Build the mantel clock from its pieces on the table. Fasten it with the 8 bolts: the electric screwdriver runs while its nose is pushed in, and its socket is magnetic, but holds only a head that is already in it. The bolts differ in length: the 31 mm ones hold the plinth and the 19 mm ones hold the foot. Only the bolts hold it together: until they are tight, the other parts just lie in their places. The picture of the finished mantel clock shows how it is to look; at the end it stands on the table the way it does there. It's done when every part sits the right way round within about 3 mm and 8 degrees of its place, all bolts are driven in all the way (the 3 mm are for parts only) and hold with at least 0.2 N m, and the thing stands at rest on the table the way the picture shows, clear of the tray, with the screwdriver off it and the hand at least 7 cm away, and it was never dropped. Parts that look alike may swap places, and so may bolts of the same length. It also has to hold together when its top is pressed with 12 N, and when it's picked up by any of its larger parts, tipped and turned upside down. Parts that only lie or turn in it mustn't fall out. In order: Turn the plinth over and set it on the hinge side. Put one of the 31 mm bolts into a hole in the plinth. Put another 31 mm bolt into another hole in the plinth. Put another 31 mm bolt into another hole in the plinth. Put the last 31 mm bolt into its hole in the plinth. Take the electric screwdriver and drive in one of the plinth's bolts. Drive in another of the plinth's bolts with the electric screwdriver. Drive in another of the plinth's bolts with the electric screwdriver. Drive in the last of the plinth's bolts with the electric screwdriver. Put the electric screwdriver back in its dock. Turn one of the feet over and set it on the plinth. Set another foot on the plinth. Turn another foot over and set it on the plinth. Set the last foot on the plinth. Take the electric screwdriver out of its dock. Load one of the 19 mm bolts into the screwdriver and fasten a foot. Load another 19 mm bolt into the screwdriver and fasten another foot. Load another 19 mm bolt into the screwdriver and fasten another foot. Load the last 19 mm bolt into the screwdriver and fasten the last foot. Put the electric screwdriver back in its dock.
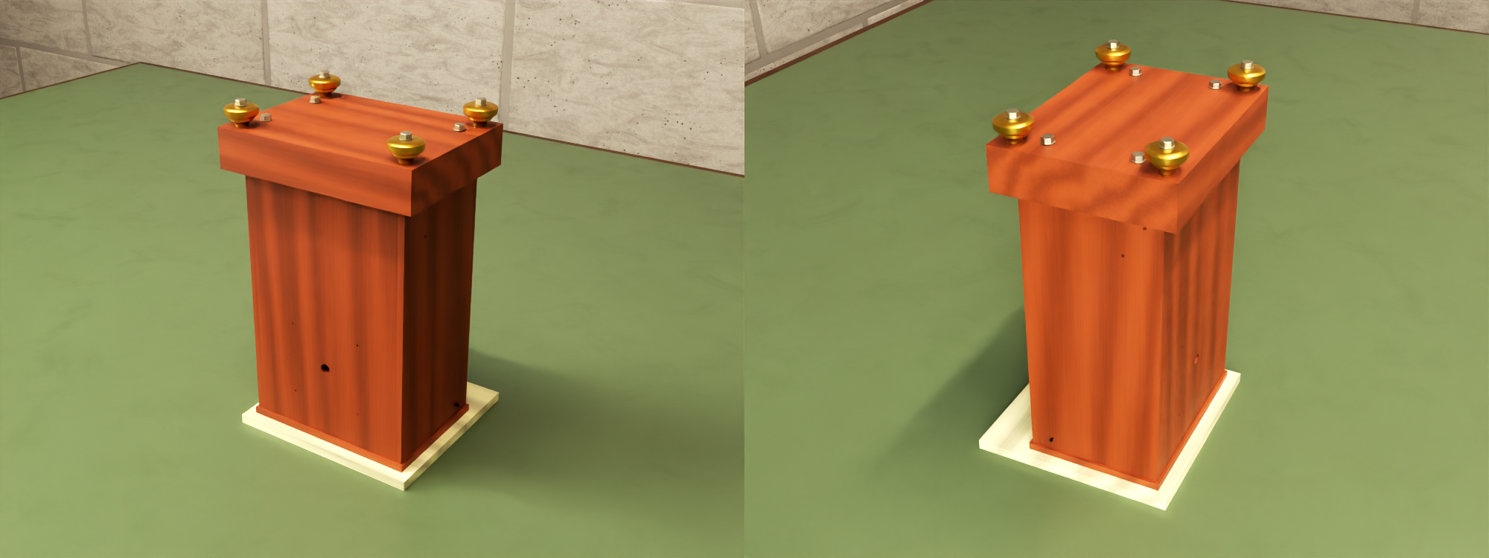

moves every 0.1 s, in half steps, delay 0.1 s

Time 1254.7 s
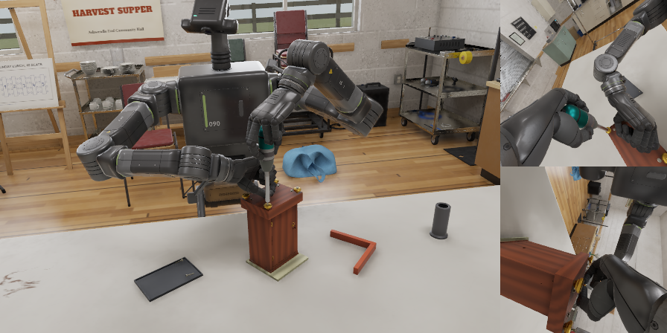C524 R511618466582550474530501595000t517537606i518557608m506544574r490540566l479539559e398596489 L506583451497600497580505560028t515473624i523431625m506430625r489458556l478458551e572582509

L498490504
L498492504
L500494504
L502498505
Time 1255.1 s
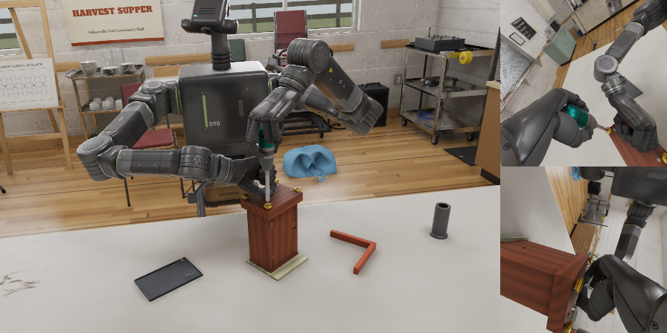C524 R511618466582550474530501595000t517537606i518557608m506544574r490540566l479539559e398596489 L506583451497600497580505560028t515473624i523431625m506430625r489458556l478458551e572582509

L500500504
hold
L499498502
L499498502t501485496
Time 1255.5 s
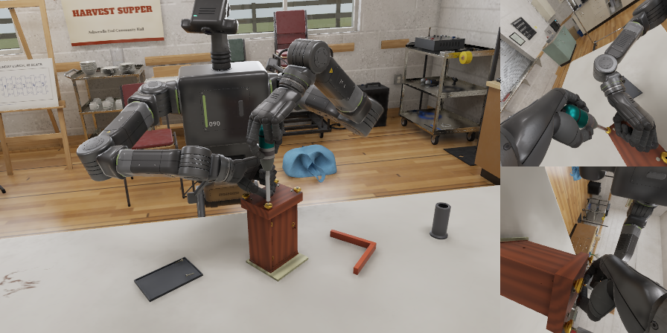C524 R511618466582550474530501595000t517537606i518557608m506544574r490540566l479539559e398596489 L507583451497600497580505560028t515473624i523431625m506430625r489458556l478458551e573582509

L499498502
L499498502
L498498504
L498500504
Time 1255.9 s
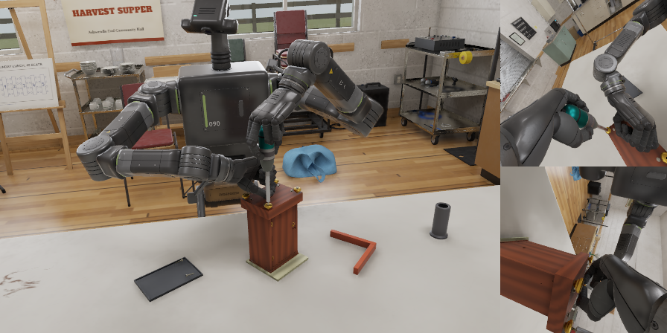C524 R511618466582550474530501595000t517537606i518557608m506544574r490540566l479539559e398596489 L506583451497600497580505560028t515473624i523431625m506430625r489458556l478458551e573582509

hold
L499496502
hold
hold
hold
